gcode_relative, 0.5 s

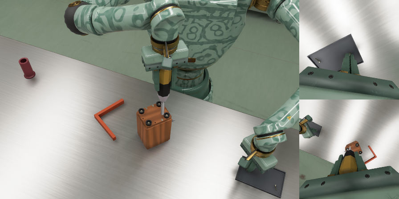R 517 -68 323, 12 5 -99, 39 -92 0, 33. L 572 241 17, 0 0 -100, -83 -55 0, 2. Base. Camera 1066 -32 933, -62 -9 -78, -14 99 0

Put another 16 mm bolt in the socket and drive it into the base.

T1 G91 G1 X0.0 Y0.0 Z0.0 A0.0 B0.0 C0.0 S0.0
T2 G91 G1 X-17.0 Y-23.4 Z55.8 A-11.2 B-7.9 C0.7 S0.0
